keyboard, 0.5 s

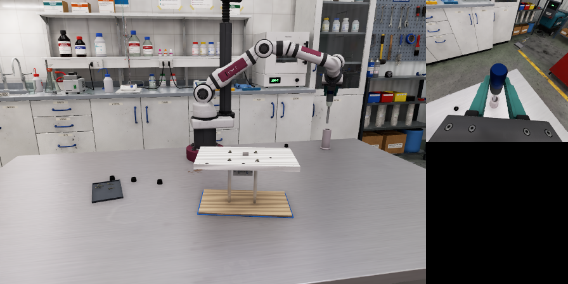R 545 177 1393, 28 58 77, 94 0 -35, 30. Camera 449, 0 28 96, 100 1 0

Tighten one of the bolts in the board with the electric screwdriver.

> a65 r12 s81 e10 x30
